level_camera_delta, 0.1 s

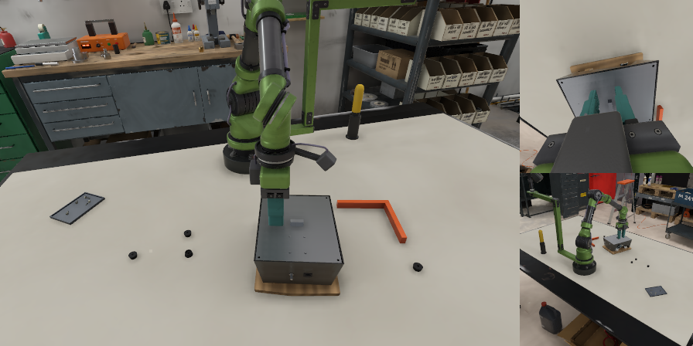R 18 381 426, 0 100 0, 8 0 100, 32. Camera 505, -2 56 83, 100 4 0

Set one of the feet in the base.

R448500501500500500500
